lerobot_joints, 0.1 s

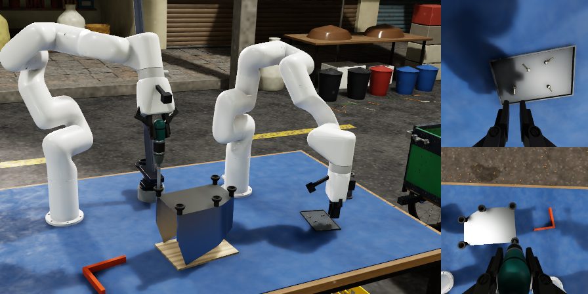R joints 34 -34 9 128 -9 69 -138, 353 -97 387, 38 2 -92, 4 -100 -1, 34. L joints -20 7 -6 139 2 34 -140, 435 518 63, 0 0 -100, -93 37 0, 16. Camera 1766 -600 882, -84 42 -34, 43 90 5
{"right_j1.pos": 34.2, "right_j2.pos": -34.1, "right_j3.pos": 9.2, "right_j4.pos": 127.6, "right_j5.pos": -9.3, "right_j6.pos": 68.8, "right_j7.pos": -137.6, "right_grip.pos": 38, "left_j1.pos": -20.2, "left_j2.pos": 7.4, "left_j3.pos": -6.3, "left_j4.pos": 138.9, "left_j5.pos": 1.7, "left_j6.pos": 33.9, "left_j7.pos": -139.8, "left_grip.pos": 18}

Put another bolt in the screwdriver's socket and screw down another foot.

{"right_j1.pos": 34.3, "right_j2.pos": -34.6, "right_j3.pos": 9.3, "right_j4.pos": 128.3, "right_j5.pos": -9.2, "right_j6.pos": 68.6, "right_j7.pos": -137.4, "right_grip.pos": 0, "left_j1.pos": -20.2, "left_j2.pos": 7.4, "left_j3.pos": -6.3, "left_j4.pos": 138.9, "left_j5.pos": 1.7, "left_j6.pos": 33.9, "left_j7.pos": -139.8, "left_grip.pos": 18}
